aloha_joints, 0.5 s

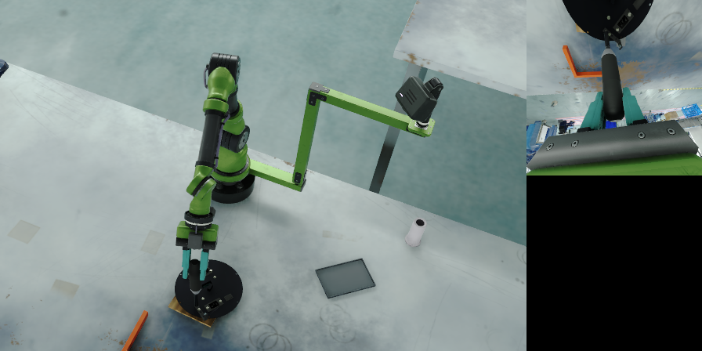R joints 7 9 20 110 -6 32 -14, 468 110 973, 53 18 -83, -28 96 3, 31. Camera 1297 494 2383, -64 -19 -75, -37 92 9
[0.118, 0.162, 0.345, 1.921, -0.109, 0.554, -0.240, 0.33]

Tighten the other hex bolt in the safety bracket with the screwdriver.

[0.118, 0.164, 0.345, 1.920, -0.109, 0.555, -0.241, 0.00]
